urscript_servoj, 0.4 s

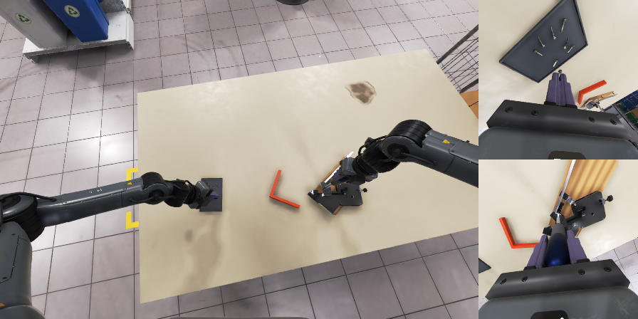R joints 92 63 -120 107 -63 -7 -33, 412 -373 184, 0 0 -100, -25 -97 0, 35. L joints 54 46 -102 104 -28 -17 -7, 369 102 61, 12 -48 -87, 68 -60 43, 2. Torso joints 525. Base. Head 0 69. Camera 216 0 872, 36 0 -93, 0 -100 0
servoj([1.6138, 1.1007, -2.0877, 1.8660, -1.1068, -0.1202, -0.5821]) # right
rq_move(160) # right
servoj([0.9407, 0.8112, -1.7854, 1.8120, -0.4847, -0.2889, -0.1218]) # left
rq_move(249) # left
set_torso([0.525])
set_base([0.000, 0.000, 0.0000])
set_head([0.0008, 1.2015])

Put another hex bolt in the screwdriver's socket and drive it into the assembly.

servoj([1.6076, 1.1010, -2.0902, 1.8661, -1.0958, -0.1295, -0.5836]) # right
rq_move(255) # right
servoj([0.9330, 0.8409, -1.8930, 1.7544, -0.1767, -0.0744, -0.7440]) # left
rq_move(243) # left
set_head([0.0021, 1.2015])
